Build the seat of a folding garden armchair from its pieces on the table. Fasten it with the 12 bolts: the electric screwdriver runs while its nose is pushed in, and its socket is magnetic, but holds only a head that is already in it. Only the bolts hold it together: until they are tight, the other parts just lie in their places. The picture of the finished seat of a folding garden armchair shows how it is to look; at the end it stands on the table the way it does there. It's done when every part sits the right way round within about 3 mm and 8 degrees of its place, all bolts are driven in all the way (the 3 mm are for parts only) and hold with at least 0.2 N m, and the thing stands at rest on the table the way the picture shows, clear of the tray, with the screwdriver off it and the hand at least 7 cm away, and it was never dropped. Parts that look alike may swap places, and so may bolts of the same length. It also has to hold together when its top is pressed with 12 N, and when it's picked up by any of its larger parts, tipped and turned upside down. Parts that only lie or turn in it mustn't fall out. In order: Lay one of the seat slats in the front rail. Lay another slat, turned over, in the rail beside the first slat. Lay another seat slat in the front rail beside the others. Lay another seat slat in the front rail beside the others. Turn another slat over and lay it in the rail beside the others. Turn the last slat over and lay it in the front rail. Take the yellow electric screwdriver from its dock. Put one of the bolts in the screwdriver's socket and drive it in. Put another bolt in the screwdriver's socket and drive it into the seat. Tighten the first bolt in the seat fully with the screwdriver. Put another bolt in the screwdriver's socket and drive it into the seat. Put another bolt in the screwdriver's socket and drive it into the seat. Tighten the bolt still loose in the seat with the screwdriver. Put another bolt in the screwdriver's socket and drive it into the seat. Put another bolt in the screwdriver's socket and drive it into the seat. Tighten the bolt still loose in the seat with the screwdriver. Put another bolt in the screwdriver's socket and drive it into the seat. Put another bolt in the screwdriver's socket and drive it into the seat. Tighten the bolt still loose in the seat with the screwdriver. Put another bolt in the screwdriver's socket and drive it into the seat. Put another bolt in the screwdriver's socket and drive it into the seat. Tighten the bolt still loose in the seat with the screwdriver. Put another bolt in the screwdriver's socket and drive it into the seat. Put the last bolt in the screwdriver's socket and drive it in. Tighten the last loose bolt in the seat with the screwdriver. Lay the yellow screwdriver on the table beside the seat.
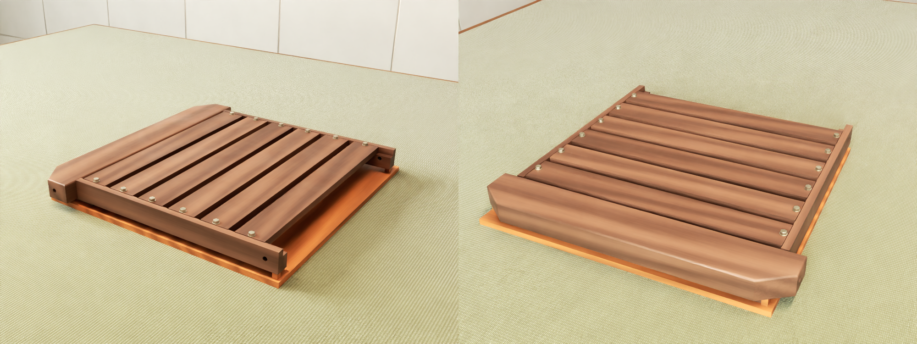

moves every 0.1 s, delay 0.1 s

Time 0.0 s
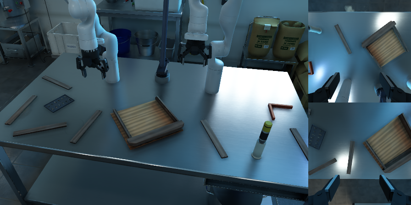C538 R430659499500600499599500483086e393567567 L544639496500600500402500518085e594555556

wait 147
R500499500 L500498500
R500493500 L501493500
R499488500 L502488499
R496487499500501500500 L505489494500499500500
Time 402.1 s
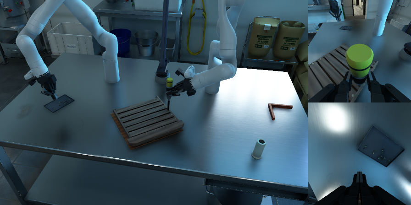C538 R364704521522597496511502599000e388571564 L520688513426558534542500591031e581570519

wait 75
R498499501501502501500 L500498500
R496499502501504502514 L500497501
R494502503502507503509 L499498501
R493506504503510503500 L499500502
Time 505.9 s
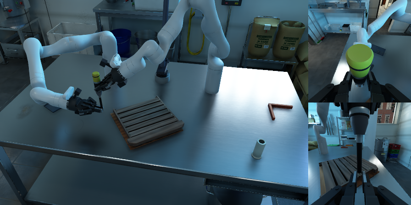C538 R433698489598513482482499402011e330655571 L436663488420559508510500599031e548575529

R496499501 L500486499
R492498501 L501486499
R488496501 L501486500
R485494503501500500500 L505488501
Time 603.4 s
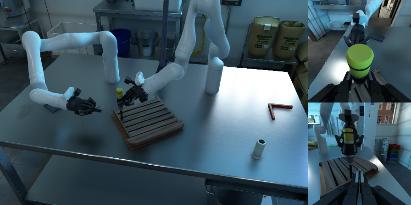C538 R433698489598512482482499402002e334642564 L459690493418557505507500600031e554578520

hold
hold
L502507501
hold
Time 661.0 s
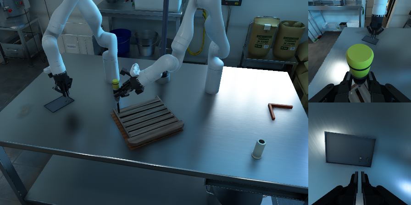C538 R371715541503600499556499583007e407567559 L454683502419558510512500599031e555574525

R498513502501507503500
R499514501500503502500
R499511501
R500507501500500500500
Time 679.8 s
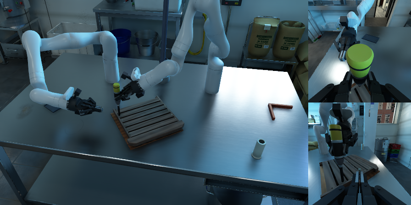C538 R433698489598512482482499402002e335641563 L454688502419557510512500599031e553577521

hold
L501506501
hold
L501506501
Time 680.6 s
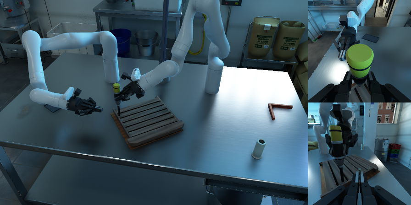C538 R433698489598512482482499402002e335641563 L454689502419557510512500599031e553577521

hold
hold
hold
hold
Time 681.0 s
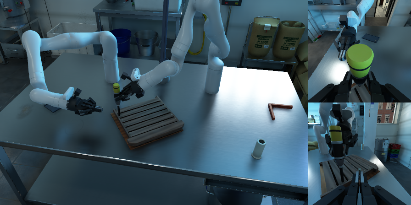C538 R433698489598512482482499402002e335641563 L454689502419558510512500599031e553577521

hold
L501505501
hold
hold
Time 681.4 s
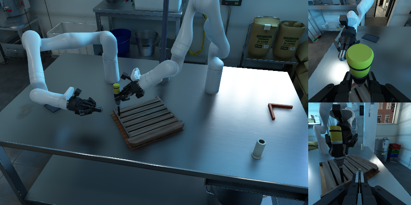C538 R433698489598512482482499402002e335641563 L454689502419558510512500599031e553577521

L500505501
hold
hold
hold
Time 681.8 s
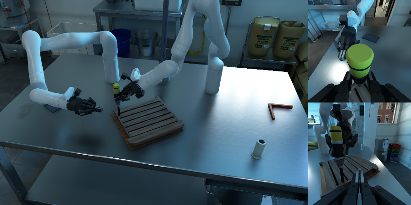C538 R433698489598512482482499402002e335641563 L454689502419558510512500599031e553577521

hold
hold
L499502501
L499499500
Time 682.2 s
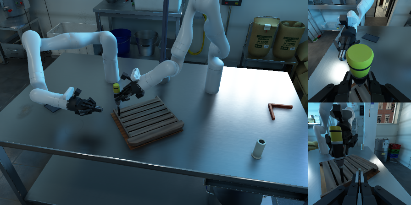C538 R433698489598512482482499402002e335641563 L454689502419558510512500599031e553577521

L499498500
L499499501
hold
hold
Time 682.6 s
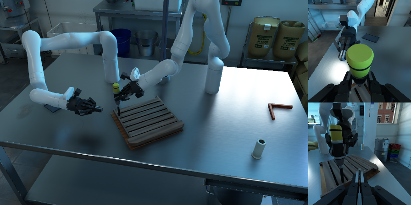C538 R433698489598512482482499402002e335641563 L454688502419558510512500599031e553577522

L500499501
hold
hold
hold
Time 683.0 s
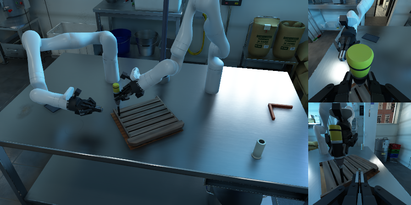C538 R433698489598512482482499402002e335641563 L454688502419558510512500599031e553577522

hold
hold
hold
hold
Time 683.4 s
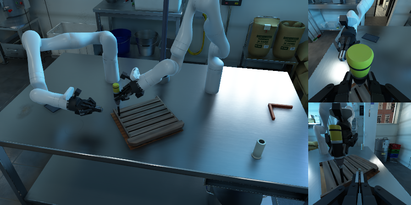C538 R433698489598512482482499402002e335641563 L454688502419558510512500599031e553577522

hold
L501501500
L503503500
L503506500
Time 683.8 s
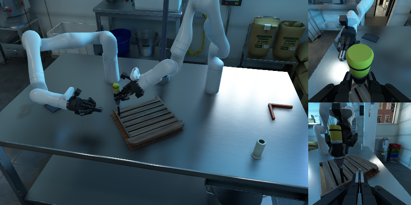C538 R433698489598512482482499402002e335641563 L454688502419558510513501599031e553577522

L502509500
L502509501501500499500
hold
hold
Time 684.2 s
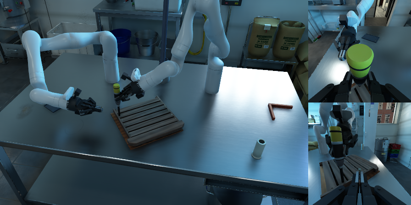C538 R433698489598512482482499402002e335641563 L454689502418557510512500599031e553578521

hold
hold
L501507500
hold
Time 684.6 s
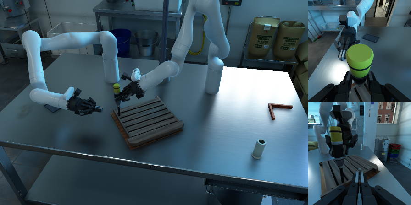C538 R433698489598512482482499402002e335641563 L454689502419557510512500599031e553578520

hold
L502507501
hold
L501507501
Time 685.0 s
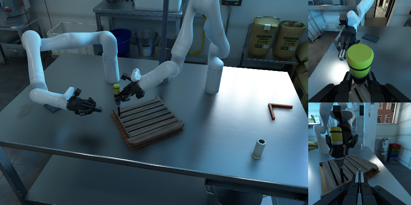C538 R433698489598512482482499402002e335641563 L454690502419557510512500599031e553578520

L501508501
hold
hold
hold
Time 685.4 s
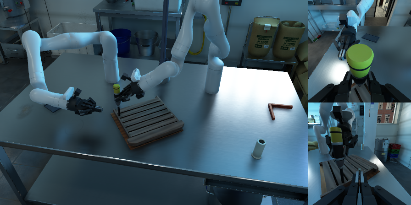C538 R433698489598512482482499402002e335641563 L454690502419557510512500599031e553578520

hold
hold
hold
hold
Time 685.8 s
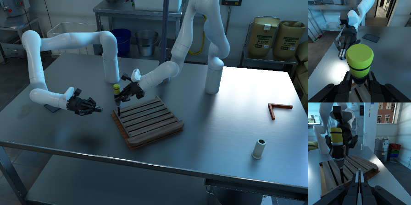C538 R433698489598512482482499402002e335641563 L454690502419557510512500599031e553578520

hold
hold
hold
L501505501
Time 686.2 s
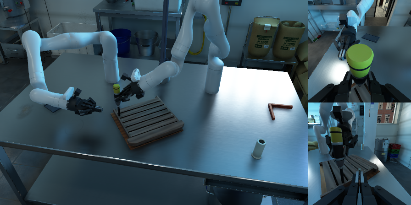C538 R433698489598512482482499402002e335641563 L454690502419557510512500599031e553578520

L500502501
L499500501
L498500501
L498499500
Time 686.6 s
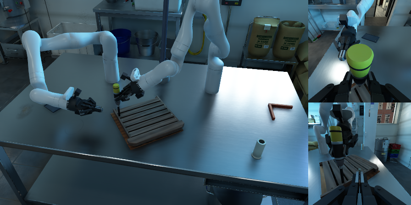C538 R433698489598512482482499402002e335641563 L454689502419558510512500599031e553577521

L499499500
L500498500
L501498500
L500497500
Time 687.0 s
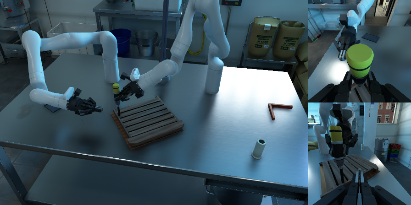C538 R433698489598512482482499402002e335641563 L454689502419558510512500599031e553577521

L500497499
L499497500
L499496500
L499496501
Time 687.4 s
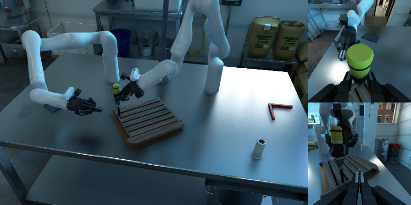C538 R433698489598512482482499402002e335641563 L454689502420559510512499599031e553577521

L500497501
hold
L501499499
hold
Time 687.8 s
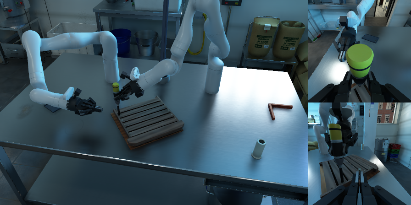C538 R433698489598512482482499402002e335641563 L454688502419558510512499599031e553577522

hold
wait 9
L500498500
L500497500
L500495500
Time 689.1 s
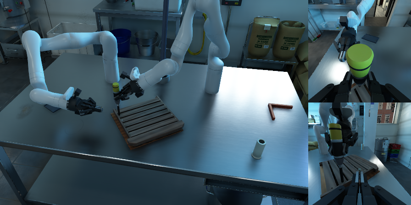C538 R433698489598512482482499402002e335641563 L454688502419558510512499599031e553576522

L500494500
L502491500500501500500
L506488501500502500500
L515488506500504500500
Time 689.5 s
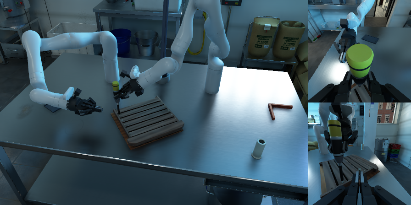C538 R433698489598512482482499402002e335641563 L454685503419558511513499599031e555574524

L525491512500506500500
L535495518500509500500
L543496521500512500500
L547499524501515500500
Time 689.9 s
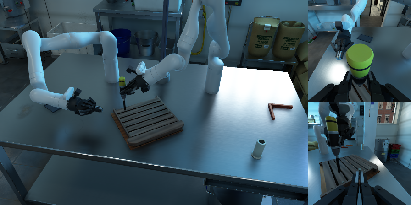C538 R433698489598512482482499402002e335641563 L466681508421558519523500597031e563570526

L548500524501516500500
L547502523501517500500
L546502522500517500500
L547502523501516500500
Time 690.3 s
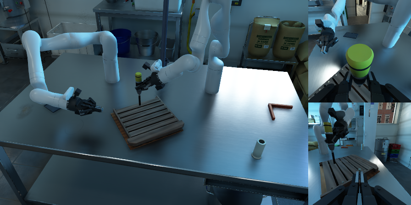C538 R433698489598512482482499402002e335641563 L486682518427558536544500590031e570569524

L549501524501515500500
L544502522501513500500
L536503518500511500500
L526506513501508500500
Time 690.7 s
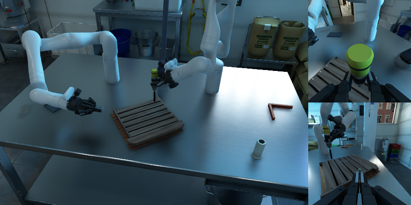C538 R433698489598512482482499402002e335641563 L504682527435558549561500580031e576568524

L517510509501505500500
L508510505501503499500
L502506502
L500502500
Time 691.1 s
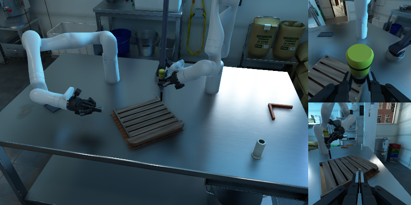C538 R433698489598512482482499402002e335641563 L511686530439558554566499575031e576570521

L500501500
hold
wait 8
L500500501
L500502501
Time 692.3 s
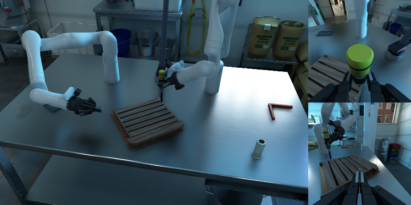C538 R433698489598512482482499402002e335641563 L511686530439559554566499575031e576570521

L500503501
L500502500
L500501500
hold
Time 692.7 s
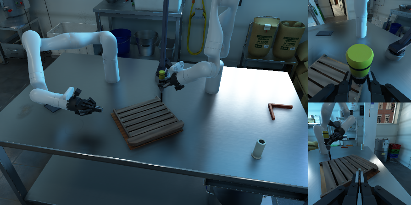C538 R433698489598512482482499402002e335641563 L511687531439558554566499575031e575571520

L501500501
L501500501
L501501500
L501502499
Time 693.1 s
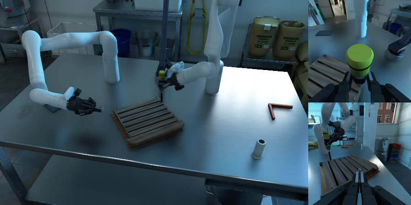C538 R433698489598512482482499402002e335641563 L511688531439558554566499575031e575571520

L501504498
L500506499
L500506499
L500506499499500500500
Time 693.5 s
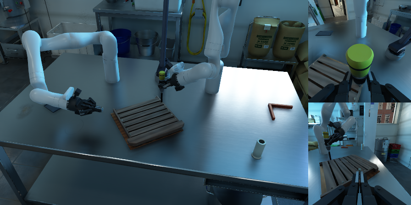C538 R433698489598512482482499402002e335641563 L511689531439558554566499575031e575572519

hold
L500505500
hold
L500504500
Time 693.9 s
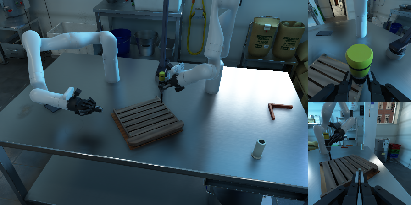C538 R433698489598512482482499402002e335641563 L511689530439558554566499575031e575572518

L500505500
hold
hold
hold
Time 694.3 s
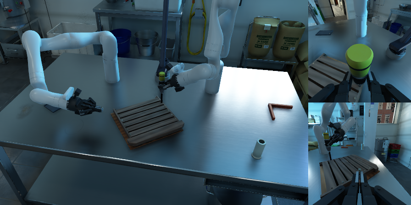C538 R433698489598512482482499402002e335641563 L511690530439558554566499575031e575572518

hold
hold
hold
hold
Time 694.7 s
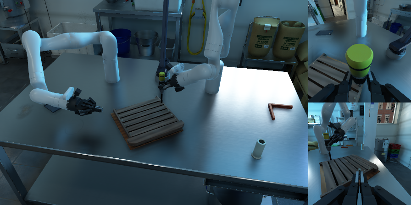C538 R433698489598512482482499402002e335641563 L511690530439558554566499575031e575572518

L501504500
hold
hold
hold
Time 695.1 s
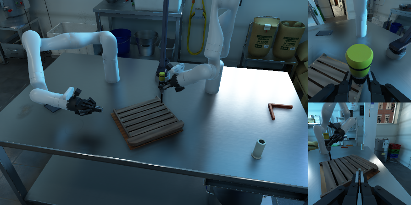C538 R433698489598512482482499402002e335641563 L511690531439558554566500575031e575572518

hold
hold
L501504500
hold
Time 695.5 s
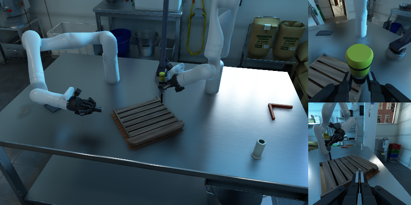C538 R433698489598512482482499402002e335641563 L511690531439558554566500575031e575572518

hold
hold
hold
hold
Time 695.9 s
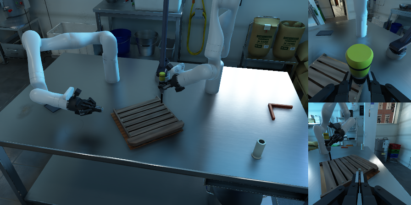C538 R433698489598512482482499402002e335641563 L511690531439558554566500575031e575572518

hold
hold
L500502500
L500499500
